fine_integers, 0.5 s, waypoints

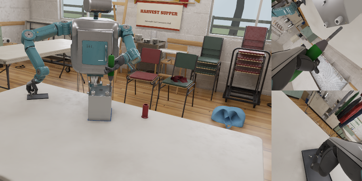R 348 -434 785, 0 0 -100, -55 -83 0, 3, tips 18 34 107, 18 60 108, 7 44 74. L 747 130 1099, 97 -17 -17, 19 97 16, 0, tips 18 -62 117, 22 -68 124, 5 -38 120. Base. Camera 2086 132 1459, -94 10 -33, 9 99 7
34758,-43367,78528,-30086,9036,10,291,1794,3406,10663,1803,6044,10779,669,4351,7437,74731,13045,109879,2903,17172,-47,0,1831,-6243,11676,2157,-6756,12380,500,-3805,11968,0,0,0

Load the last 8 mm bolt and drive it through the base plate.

35304,-44017,77528,-29882,9694,7,252,1796,3460,10615,1852,5956,10840,666,4358,7454,74787,12964,110010,2902,17372,-120,0,2230,-7900,10619,2096,-5052,11802,599,-3347,11697,1,-72,1
